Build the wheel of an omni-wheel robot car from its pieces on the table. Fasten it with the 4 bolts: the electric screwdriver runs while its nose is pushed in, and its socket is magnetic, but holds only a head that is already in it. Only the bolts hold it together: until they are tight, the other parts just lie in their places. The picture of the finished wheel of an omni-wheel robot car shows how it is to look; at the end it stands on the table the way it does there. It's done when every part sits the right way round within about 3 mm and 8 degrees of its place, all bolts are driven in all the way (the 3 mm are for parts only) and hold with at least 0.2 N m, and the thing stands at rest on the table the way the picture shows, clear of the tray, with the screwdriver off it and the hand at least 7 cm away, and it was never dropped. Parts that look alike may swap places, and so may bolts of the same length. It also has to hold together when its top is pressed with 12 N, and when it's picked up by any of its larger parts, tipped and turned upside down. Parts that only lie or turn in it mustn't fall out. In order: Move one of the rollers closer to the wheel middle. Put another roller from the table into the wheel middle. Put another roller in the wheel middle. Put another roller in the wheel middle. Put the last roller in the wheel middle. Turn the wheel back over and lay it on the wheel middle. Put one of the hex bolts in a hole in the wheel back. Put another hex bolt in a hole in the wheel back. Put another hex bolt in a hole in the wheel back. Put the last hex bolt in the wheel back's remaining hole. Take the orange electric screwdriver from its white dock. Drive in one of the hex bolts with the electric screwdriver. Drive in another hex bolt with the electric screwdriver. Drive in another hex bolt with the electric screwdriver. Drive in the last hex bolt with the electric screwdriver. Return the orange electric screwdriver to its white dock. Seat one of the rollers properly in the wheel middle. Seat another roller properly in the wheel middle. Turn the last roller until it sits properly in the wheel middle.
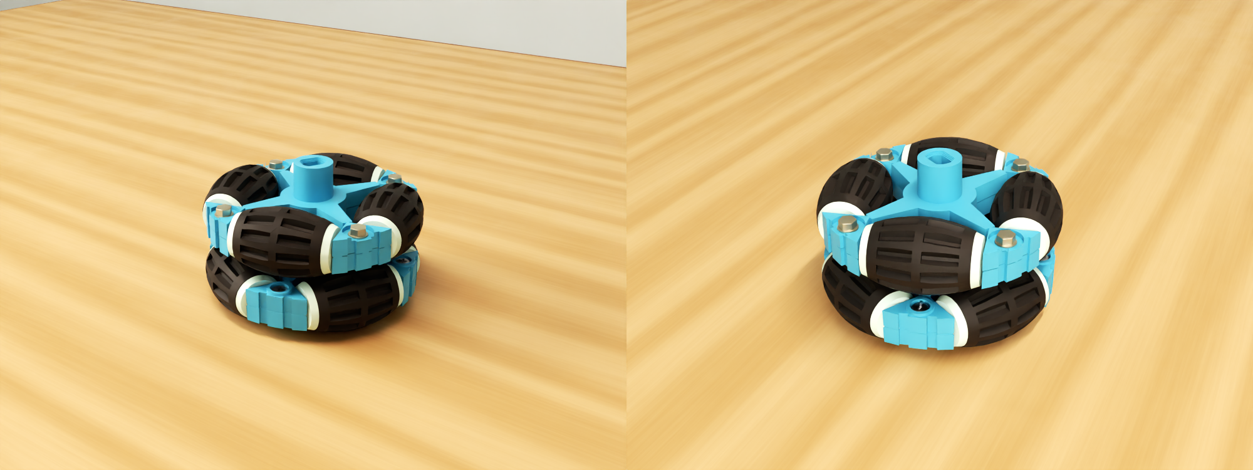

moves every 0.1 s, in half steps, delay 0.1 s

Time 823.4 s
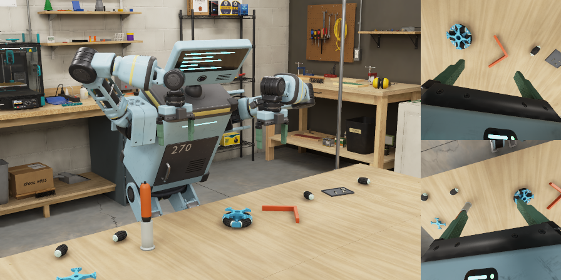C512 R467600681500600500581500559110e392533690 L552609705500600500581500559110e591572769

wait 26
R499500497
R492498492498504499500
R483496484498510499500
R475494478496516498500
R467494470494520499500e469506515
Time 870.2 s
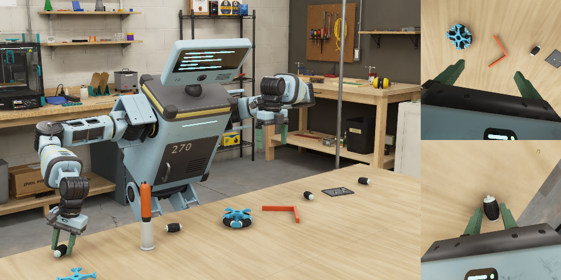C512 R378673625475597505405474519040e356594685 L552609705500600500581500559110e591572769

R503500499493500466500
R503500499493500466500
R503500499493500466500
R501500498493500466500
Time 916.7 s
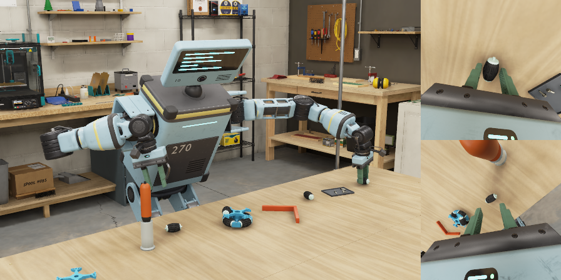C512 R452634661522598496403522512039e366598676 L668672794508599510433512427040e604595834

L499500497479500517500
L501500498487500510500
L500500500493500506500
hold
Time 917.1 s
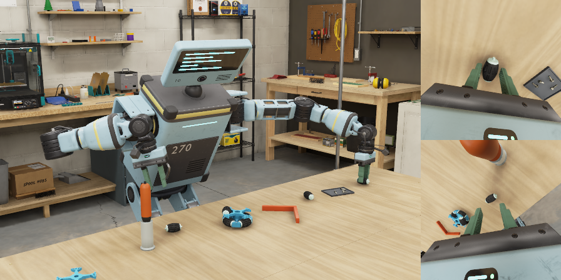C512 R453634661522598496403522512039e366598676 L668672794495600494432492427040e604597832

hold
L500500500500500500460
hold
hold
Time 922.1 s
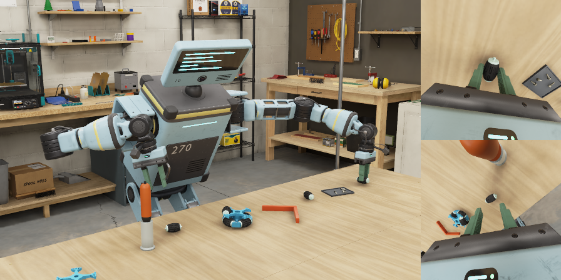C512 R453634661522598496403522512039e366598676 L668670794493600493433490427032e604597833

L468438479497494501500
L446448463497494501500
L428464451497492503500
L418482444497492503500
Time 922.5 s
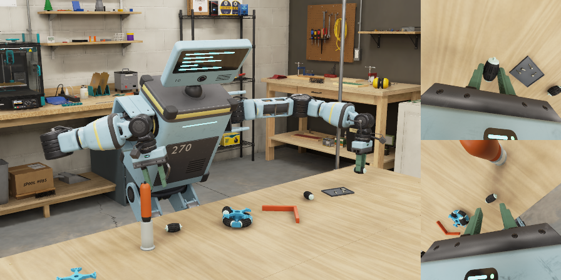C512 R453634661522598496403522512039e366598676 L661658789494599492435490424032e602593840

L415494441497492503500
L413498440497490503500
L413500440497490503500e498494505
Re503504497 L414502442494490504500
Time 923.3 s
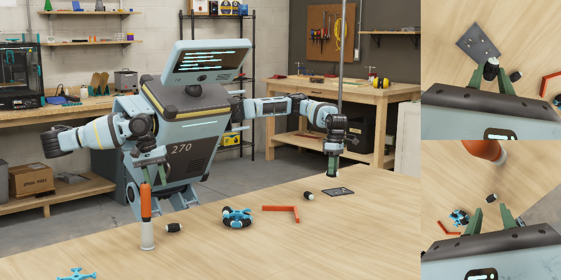C512 R453633661522598496403522512039e366598676 L623655763493599485448483416032e600593844

L415496441495488502500e511486470
Re503508497 L413502444497488503500
L415496441494490504500e514482454
R500502500e503508497 L415504445496490505500
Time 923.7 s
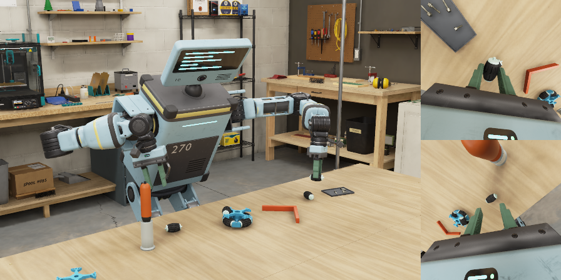C512 R453633661522598496403522512039e366598676 L604655750493598481456480412032e603592837

L417496440494488504500e511480439
Re503506499 L414504442496488505500
L414498436494488504500
L412504442496488505500e505488419
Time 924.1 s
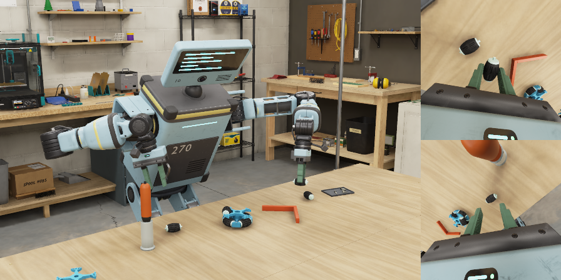C512 R453633661522598496403522512039e366598676 L585655737492597477465475410032e606588823

L415498441494488504500
L415500441494490504500
L416500443496490505500e490494408
L416498443496490505500
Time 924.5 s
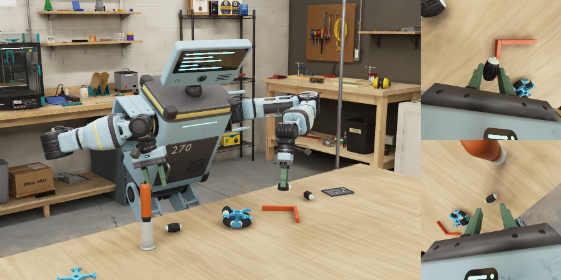C512 R453634661522598496403522512039e366598676 L566656724491596473473472408032e606587804

L413498444496490505500
L415498445497490503500e469496406
Re501502498 L416500443497492503500
L418502444496492505500e458500412
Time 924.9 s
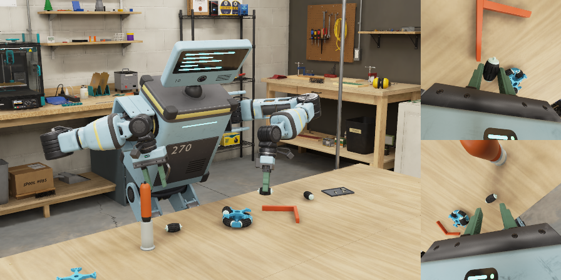C512 R453633661522598496403522512039e366598676 L547655711491595470482469407032e601586783

Re503508499 L420504448497492503500
L429498449495494502500
L440512463498496504500
L456512470497496501500
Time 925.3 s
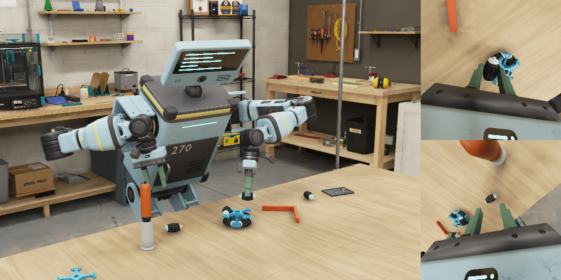C512 R452634661521598496403522512039e366599675 L530656699491594467488466407032e592587765

L471516481e476506470
L485508489499500502500
L496502498499500502500
hold
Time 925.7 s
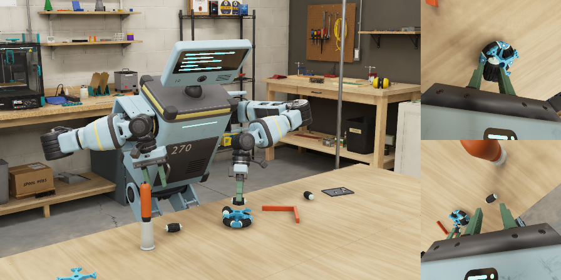C512 R452634661522598496403522512039e366599676 L523659694491594466489465407032e586589758

hold
L500500500
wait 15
L498502499
L499506497
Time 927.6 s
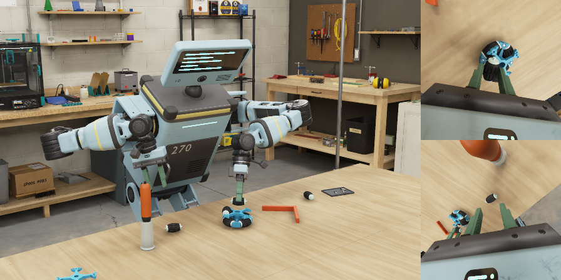C512 R453634661522598496403522512039e366599676 L523659695490593466490465407032e587589758

L497510497
L497512497
L499510497
L500508500
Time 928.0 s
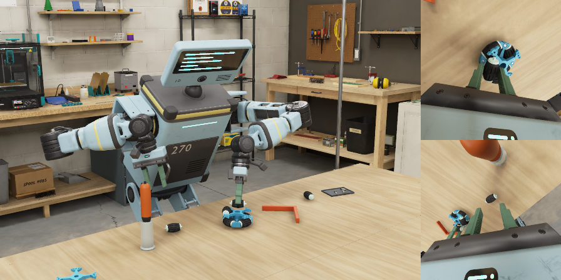C512 R453634661522598496403522512039e366599676 L522661694490594466490465407032e586590757

L500508500
L500508500
L500508500
L500508500
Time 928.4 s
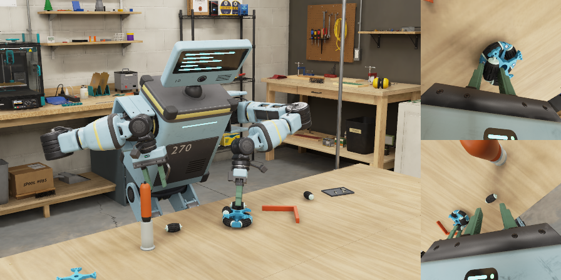C512 R453634661522598496403522512039e366599676 L522663694490593466490465407032e586591757

L500506500
L500506500
L500506500
L500504500
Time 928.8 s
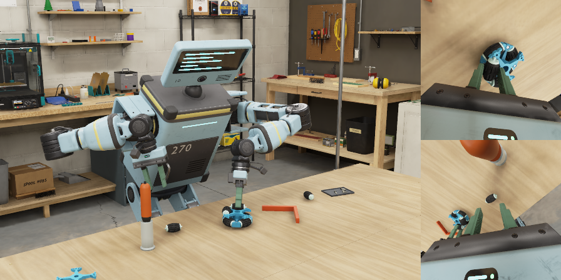C512 R453634661522598496403522512039e366599676 L522664694491593466490465407032e586592757

L500504500
L500504500
L500500500
L500500500500500500500
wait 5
L500498500
hold
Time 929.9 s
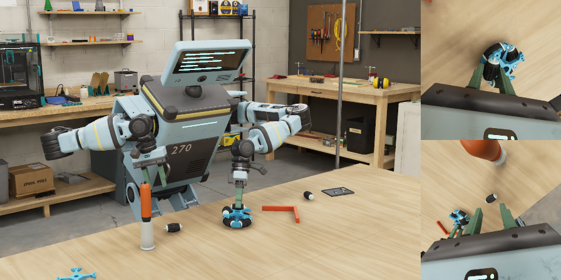C512 R453634661522598496403522512039e366599676 L522665694490593466490465407032e586593757

L498498499
hold
L498500499
L500504500
hold
L500500500
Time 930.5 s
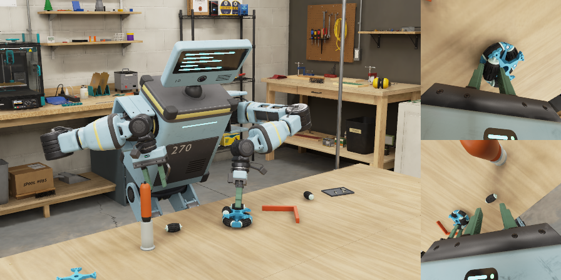C512 R453634661522598496403522512039e366599676 L522664694490593465490465407032e586593757

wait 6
L500498500
hold
L500498500
hold
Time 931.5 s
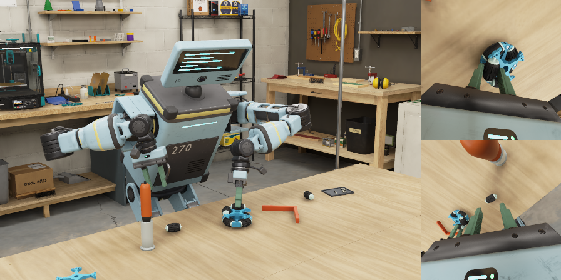C512 R453634661522598496403522512039e366599676 L522664694490593466490465407032e586593757

L502500501
L502502501
L500506500
L500506500
L500500500
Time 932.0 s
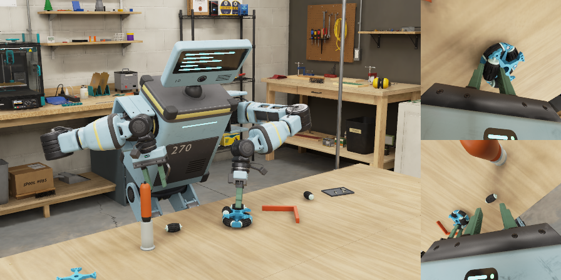C512 R453634661522598496403522512039e366599676 L522665694490593465490465407032e586593757

hold
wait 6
L500498500
hold
hold
